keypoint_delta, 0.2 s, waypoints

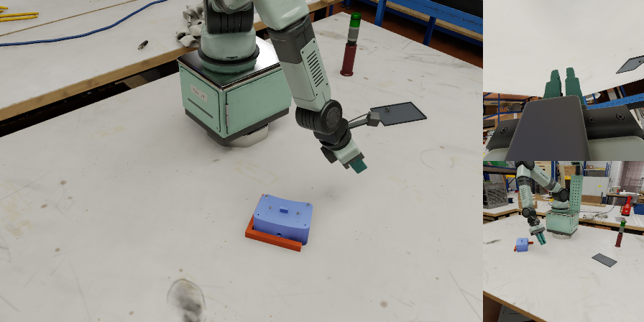R 280 708 819, 54 81 23, -28 -8 96, 11. Camera 816, 0 65 76, 100 0 0

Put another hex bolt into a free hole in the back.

R549494532469518495469518494
